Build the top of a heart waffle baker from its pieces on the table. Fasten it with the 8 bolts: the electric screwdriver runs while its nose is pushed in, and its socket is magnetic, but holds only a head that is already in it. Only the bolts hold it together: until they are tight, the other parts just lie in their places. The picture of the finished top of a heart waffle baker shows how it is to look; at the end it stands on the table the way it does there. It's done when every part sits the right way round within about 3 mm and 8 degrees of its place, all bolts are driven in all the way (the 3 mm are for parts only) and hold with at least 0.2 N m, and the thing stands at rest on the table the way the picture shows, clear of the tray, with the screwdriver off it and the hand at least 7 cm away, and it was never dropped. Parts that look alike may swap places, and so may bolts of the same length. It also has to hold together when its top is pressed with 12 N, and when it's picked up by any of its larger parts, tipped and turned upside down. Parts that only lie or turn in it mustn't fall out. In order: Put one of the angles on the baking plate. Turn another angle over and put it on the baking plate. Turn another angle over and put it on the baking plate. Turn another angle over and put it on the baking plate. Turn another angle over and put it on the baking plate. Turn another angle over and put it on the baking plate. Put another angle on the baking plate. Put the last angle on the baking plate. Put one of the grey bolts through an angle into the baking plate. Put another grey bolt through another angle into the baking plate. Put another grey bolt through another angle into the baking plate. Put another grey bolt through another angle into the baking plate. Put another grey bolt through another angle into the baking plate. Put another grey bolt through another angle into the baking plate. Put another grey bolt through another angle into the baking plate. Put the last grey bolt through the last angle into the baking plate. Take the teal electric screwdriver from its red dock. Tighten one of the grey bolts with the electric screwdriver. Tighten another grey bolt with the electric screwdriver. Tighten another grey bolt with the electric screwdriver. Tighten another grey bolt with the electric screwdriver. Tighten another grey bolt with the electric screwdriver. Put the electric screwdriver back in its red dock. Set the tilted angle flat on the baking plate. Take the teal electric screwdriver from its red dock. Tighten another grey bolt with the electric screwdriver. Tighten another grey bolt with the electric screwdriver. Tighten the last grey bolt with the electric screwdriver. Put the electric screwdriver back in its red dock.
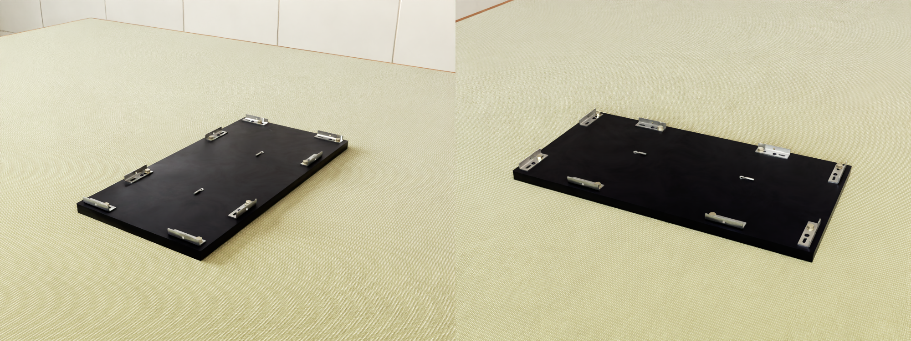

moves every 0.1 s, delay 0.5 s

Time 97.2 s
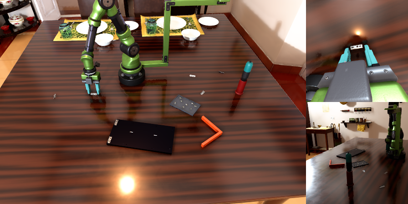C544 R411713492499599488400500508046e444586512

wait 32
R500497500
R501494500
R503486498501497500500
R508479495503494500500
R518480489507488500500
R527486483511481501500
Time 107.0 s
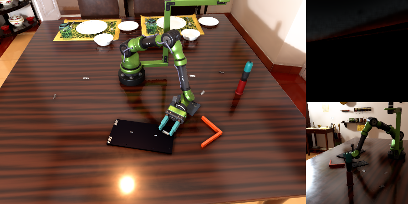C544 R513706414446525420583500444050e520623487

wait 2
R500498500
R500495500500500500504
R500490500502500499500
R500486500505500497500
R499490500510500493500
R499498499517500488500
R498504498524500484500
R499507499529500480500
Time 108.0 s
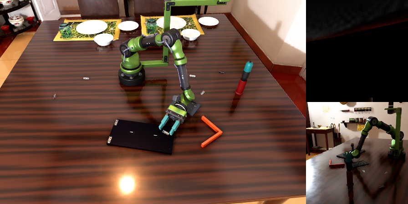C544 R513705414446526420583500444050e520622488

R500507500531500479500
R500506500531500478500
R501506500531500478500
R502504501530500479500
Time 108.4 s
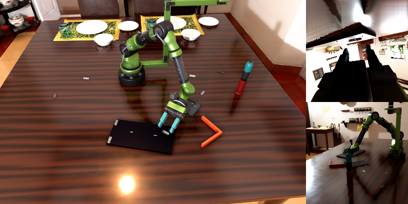C544 R513702414449544426583500444054e511612487

R502502502527500482500
R501501502522500485500
R501502501514500490500
R500503500507500495500
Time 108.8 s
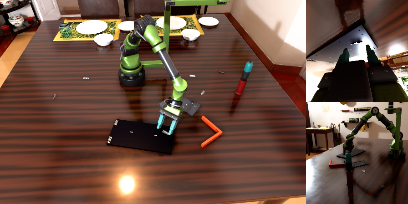C544 R512705414473588461582500443054e489603480

hold
hold
hold
hold
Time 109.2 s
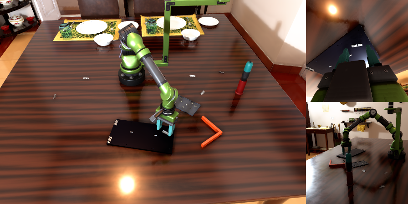C544 R513705414495600493582500443054e473608470

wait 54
R501500501500500500492
R501502501
R502504502
R502505503
R502504502500501500500
R501504501
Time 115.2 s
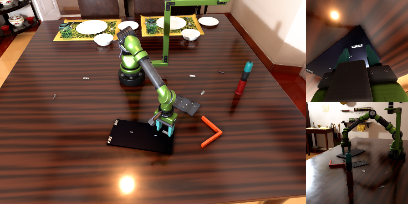C544 R513706414500600499582500443054e471611468

R500505501
R500505501
R500503500
R500502500
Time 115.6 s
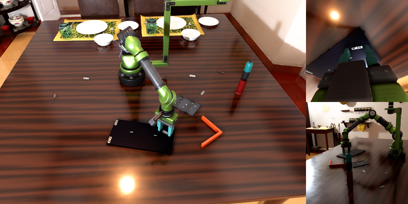C544 R514707415500600499582500443047e472611468

R499502499
R500502499
R500502500
R500502500
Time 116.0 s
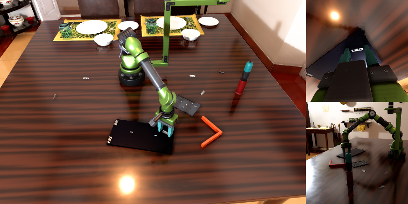C544 R514709416500600500582500443046e472612467

R500500500
hold
hold
hold
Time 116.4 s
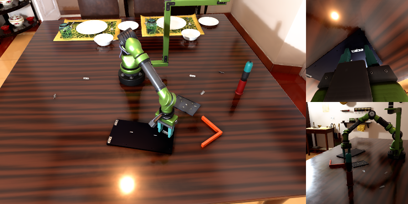C544 R514710415500600500582500443046e472612467

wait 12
R500500500500500500476
hold
hold
hold
hold
hold
hold
hold
hold
hold
hold
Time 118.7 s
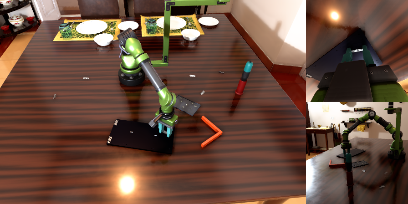C544 R514710415500600499582500443035e472612467

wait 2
R500498500
R500495500
R499490501500498500500
R496484505500493500500
R492484510500487500500
R486490515500479500500
R484499518501476500500
R486508517501479500500
R491512512500485500500
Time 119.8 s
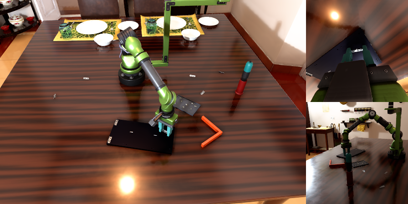C544 R514708416500600499583500444035e472611468

R496510506500493500500
R499507502
R499503500500500500500
hold
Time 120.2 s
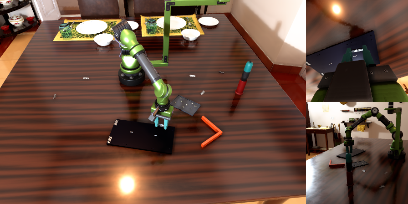C544 R508704422500600499595500469035e466605473

R500500500
hold
hold
hold
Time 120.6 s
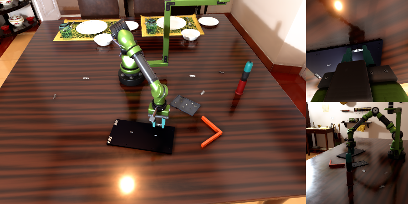C544 R506708425500600500598500483035e464605473

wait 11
R501502501
R501504503
R500504503
R500503501
hold
hold
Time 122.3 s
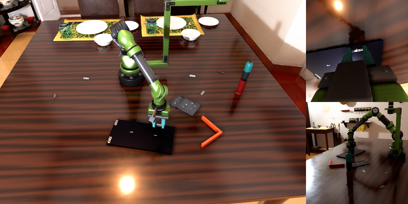C544 R506708425500600500598500483035e464605473

R500501500
hold
hold
R500501500
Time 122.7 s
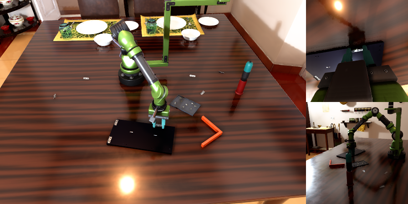C544 R506710426500600500598500483035e464606472

hold
R500502500
hold
hold
hold
R500501500
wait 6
Re505498501
R500501500500500500514
R500501500500500500510
hold
hold
hold
hold
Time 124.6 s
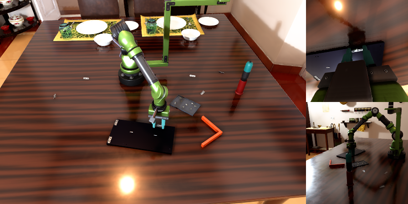C544 R506710426500600500598500483035e465605472

hold
hold
hold
hold
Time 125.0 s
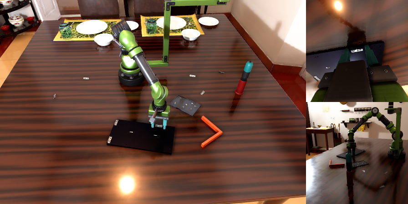C544 R506710426500600500598500483049e465605472

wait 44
R500500500
R501497501
R501492502500501500521
R502485504500503500500
R505480509500508500500
R511485520500517500500
R517492530501525500500
R520497538501531499500
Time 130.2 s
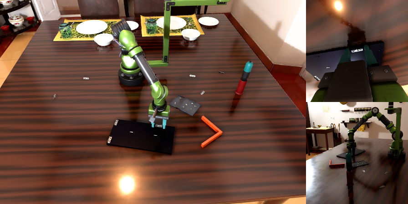C544 R506709426500600500598500482045e465605473

R522499543501535499500
R522500544502536499500
R523501544502537499500
R523501544501537499500
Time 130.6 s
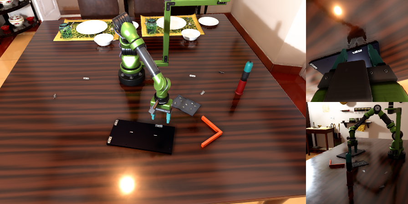C544 R510703433500600500593500464066e467600478

R523500543501537499500
R523500542501537498500
R522500542500537498500
R522499543500537499500
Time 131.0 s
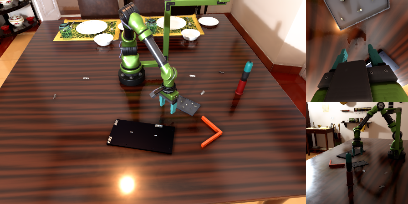C544 R519702452502600501562499421066e473593488

R523499543501537499500
R524499543500537498500
R523499543500537498500
R524500542500537498500
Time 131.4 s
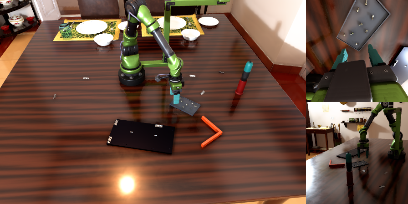C544 R530703471505600500510499400066e480589498

R524500543499538499500
R523500544499538499500e517504511
R522500543499537499500e517506503
R523501542499537499500e521509500
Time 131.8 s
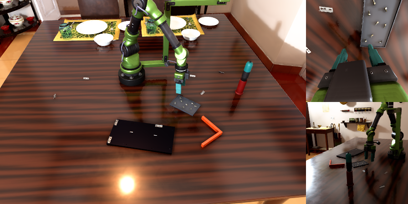C544 R540702490506600496455499411066e486587508

R523501542499537499500e524512499
R521500540499536499500e524513499
R518501537499532499500e524514500
R514505528500524499500e521514499
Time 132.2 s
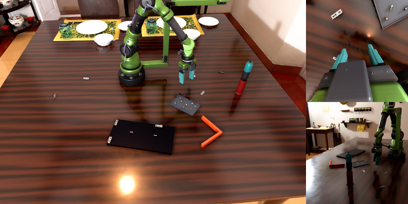C544 R550702509504599491414499450066e494588515

R509509518500516500500e517512498
R504509509500509500500
R501507503e506506495
R500504501
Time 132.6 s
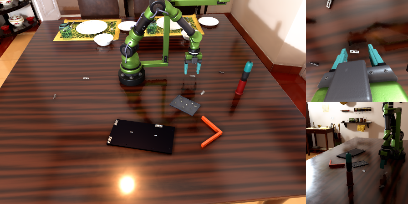C544 R559702526500599488400500496066e504593515

hold
R500500500
hold
hold
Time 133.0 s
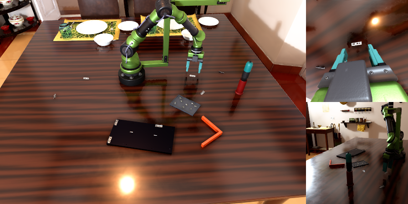C544 R563705535497599488403500523066e512598515

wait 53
R500500500500500500480
R500502500
R501504499e503504495
R501505499500501500500
R500505500e504505494
R500505500
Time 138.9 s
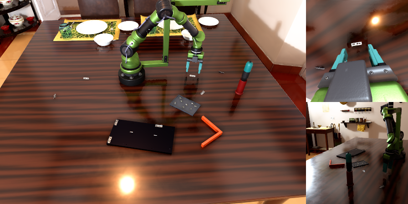C544 R563706535497599488403500523066e512599514

R499505499e503505494
R500505500
R500505500e503505494
R500505500
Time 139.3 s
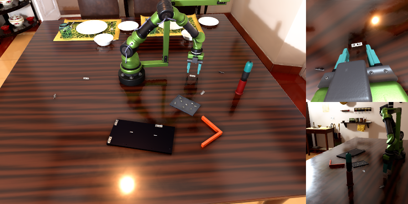C544 R564708535497599488403500524048e513600513

R499504500e503505494
R499503500
R499502499e502504494
R500502500
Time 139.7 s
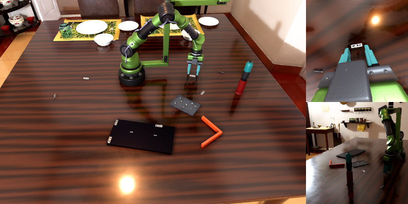C544 R564710535497599488403500524046e515602510

R500502500e502504494
R500502500
R500502500e502504494
R500503500
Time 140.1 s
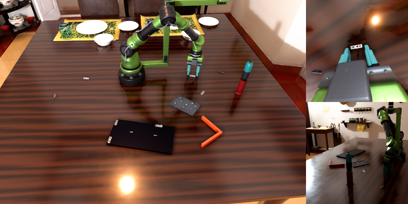C544 R563712534497599488403500524046e516604508

R500500500e499498503
hold
hold
hold
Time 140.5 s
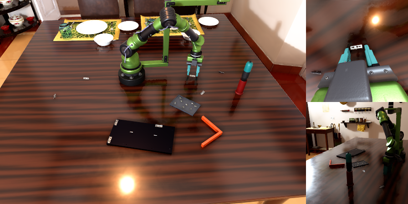C544 R563713535497599488403500524046e517606506

hold
hold
hold
hold
